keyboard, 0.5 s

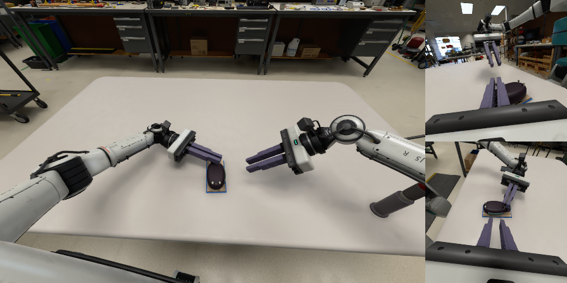R 123 432 298, -74 67 9, 12 0 99, 20. L 18 461 343, 92 10 -38, -38 -5 -92, 6. Base. Head 12 47. Camera 528, 0 73 68, 100 0 0

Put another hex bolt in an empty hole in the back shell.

L> f6 x6
